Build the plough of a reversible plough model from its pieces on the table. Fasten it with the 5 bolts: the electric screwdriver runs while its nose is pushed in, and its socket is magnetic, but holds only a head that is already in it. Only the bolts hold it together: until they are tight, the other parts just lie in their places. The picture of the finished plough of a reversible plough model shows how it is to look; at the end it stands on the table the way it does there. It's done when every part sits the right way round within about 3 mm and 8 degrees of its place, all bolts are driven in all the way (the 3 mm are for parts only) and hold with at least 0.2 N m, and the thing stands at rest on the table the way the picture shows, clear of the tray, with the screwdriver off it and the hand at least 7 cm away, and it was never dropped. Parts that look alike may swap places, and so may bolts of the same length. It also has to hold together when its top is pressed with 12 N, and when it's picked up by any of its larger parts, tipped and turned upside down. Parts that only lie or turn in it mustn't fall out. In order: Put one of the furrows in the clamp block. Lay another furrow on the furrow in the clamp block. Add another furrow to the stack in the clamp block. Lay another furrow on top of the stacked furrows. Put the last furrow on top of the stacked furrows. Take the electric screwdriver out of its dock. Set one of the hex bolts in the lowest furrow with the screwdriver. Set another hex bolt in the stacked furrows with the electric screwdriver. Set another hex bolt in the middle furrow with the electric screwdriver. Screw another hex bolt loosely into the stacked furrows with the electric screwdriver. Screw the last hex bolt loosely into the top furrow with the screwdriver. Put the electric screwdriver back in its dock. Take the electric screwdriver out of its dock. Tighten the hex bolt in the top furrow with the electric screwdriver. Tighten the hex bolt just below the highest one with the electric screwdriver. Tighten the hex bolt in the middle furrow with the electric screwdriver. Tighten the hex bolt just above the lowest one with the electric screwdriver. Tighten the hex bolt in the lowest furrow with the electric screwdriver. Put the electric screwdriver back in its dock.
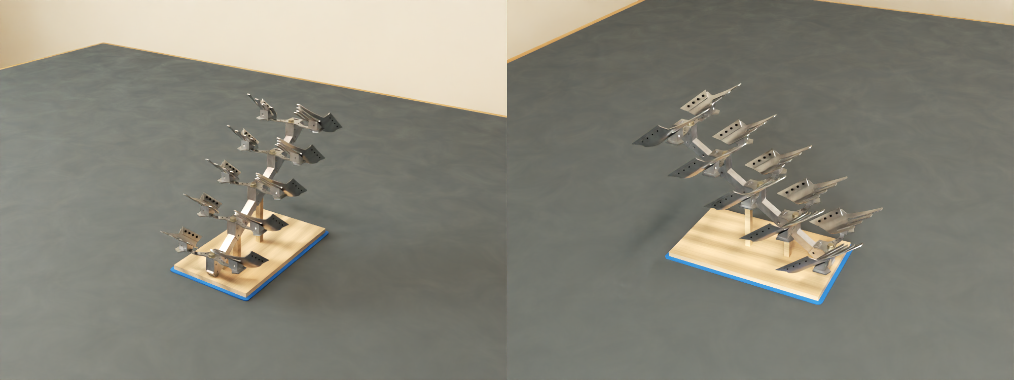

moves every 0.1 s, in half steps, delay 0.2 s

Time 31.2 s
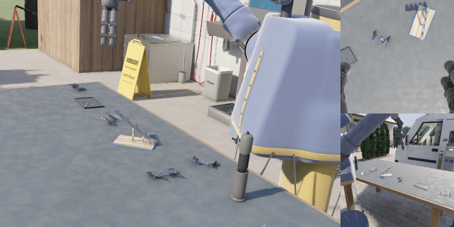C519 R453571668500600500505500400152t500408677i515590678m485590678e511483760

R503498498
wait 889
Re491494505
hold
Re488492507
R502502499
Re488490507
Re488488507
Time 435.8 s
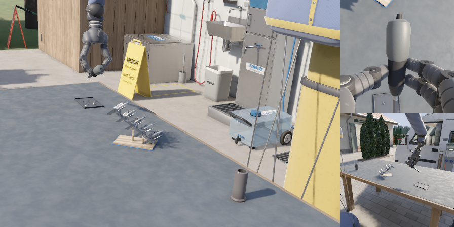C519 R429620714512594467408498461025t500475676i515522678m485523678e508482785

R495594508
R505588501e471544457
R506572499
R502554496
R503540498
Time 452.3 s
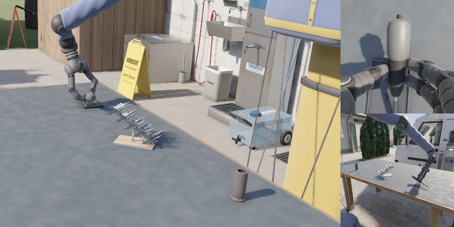C519 R420652733536591481416524452025t500476676i515522678m485523678e484509741

R506494506491508517500
R505492504492506514500
R502492503494504509500
R503494501
R503494498
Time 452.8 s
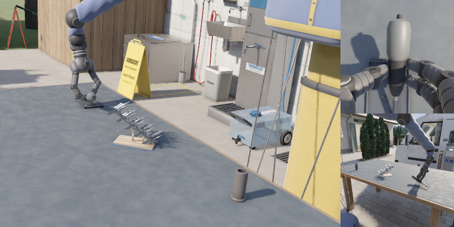C519 R421651733523594474411509455025t500476676i515522678m485523678e492503760

R505492497m500486496
R507488496
R508486493
R508484490499500503500
R510484489498502504500
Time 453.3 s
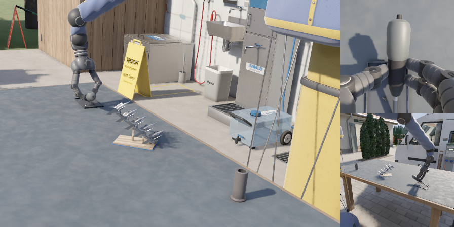C519 R421651733522594473411508456025t500476676i515522678m485523678e494502762

R510486489499502505500
R511488484497502507500
R513490483495504508500
R512490486
R508490490498502504500
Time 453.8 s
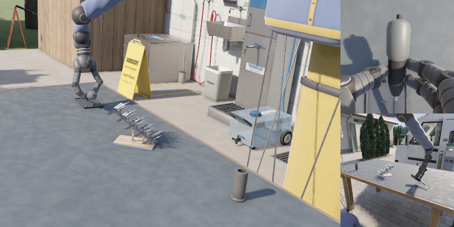C519 R423649729517594471410503457025t500476676i515522678m485523678e498499769

hold
R503494501498500501500
hold
hold
hold
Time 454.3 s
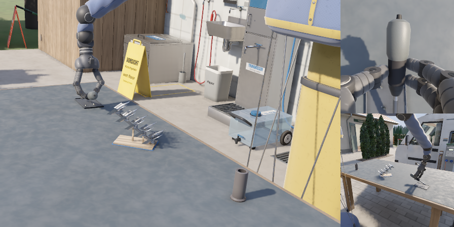C519 R424648728515594469409501459025t500476676i515522678m485523678e499498771

hold
hold
Rm500485495
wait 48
R505494504500498500500
R506498513497496502500
R505502523496494505500
R506504529494492506500
R505504523492494507500
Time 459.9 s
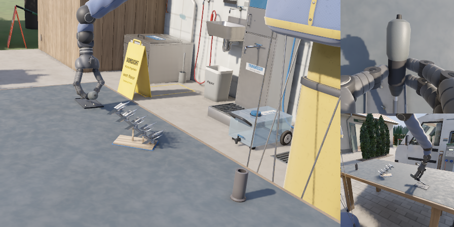C519 R424649730514594468410499457025t500476676i515522678m485523678e500498772

R502502515
R501500509498500504500
R500498504
R500496504
R501494502
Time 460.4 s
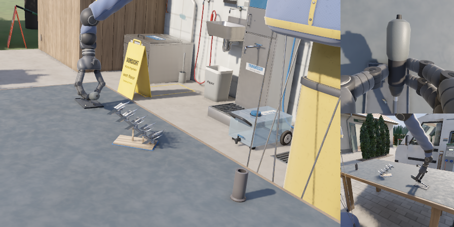C519 R424651734512593465412494454025t500476676i515522678m485523678e502499774

R501494502
hold
R502496503
hold
R500496504502500499500
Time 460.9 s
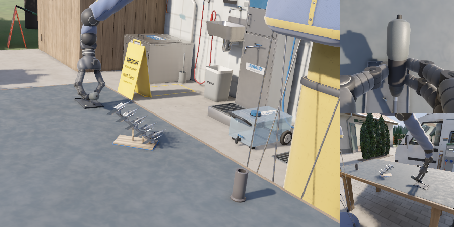C519 R424651735511593465412493454025t500476676i515522678m485523678e502499774

R499496503505498492500
R498498501509494488500
R499498498510492485500
R497496499510494485500
R500496500510494485500
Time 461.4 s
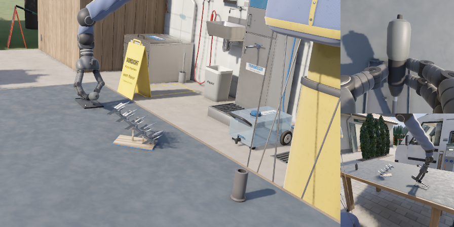C519 R423651735520593470413502451025t500476676i515522678m485523678e496502766

R501496502510492485500
R502496499510492485500
R504496495510492482500
R504496495510492482500
R500490493509494488500e464550370
